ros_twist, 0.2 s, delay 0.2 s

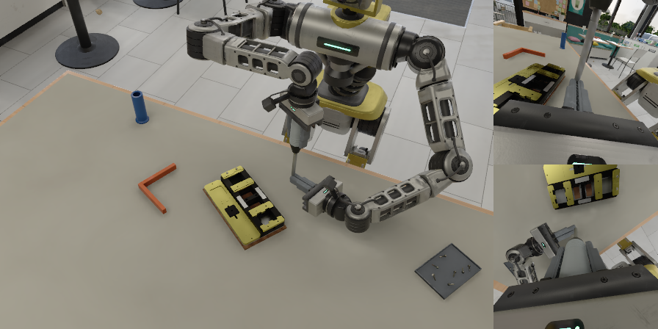R 379 1 1018, 0 0 -100, -50 -87 0, 38. L 382 11 866, -34 -93 -13, -94 34 0, 2. Base. Camera 1163 249 1799, -61 -30 -74, -45 89 0

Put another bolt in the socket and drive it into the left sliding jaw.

right_twist: {linear: {x: 0.000, y: 0.000, z: 0.010}, angular: {x: 0.00, y: 0.00, z: 0.00}}
right_gripper: {position: 0.028}
left_twist: {linear: {x: 0.000, y: 0.000, z: 0.000}, angular: {x: 0.00, y: 0.00, z: 0.00}}
left_gripper: {position: 0.000}
cmd_vel: {linear: {x: 0.000, y: 0.000}, angular: {z: 0.00}}
